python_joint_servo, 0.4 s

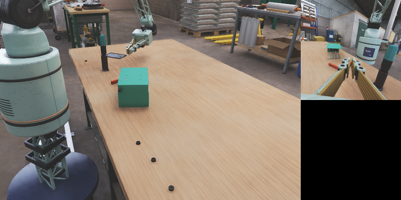R joints 8 71 81 -16 106 -8, 582 -163 139, -97 -13 -19, -14 99 0, 6. Torso joints 155. Base. Camera -607 -960 538, 78 43 -46, 48 -88 0
arm.servo_j([0.133, 1.232, 1.422, -0.279, 1.853, -0.135])
arm.gripper.move(0.006)
torso.move(0.155)
base.move(0.000, 0.000, 0.000)

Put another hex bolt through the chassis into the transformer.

arm.servo_j([0.167, 1.234, 1.594, -0.448, 1.836, -0.129])
arm.gripper.move(0.007)
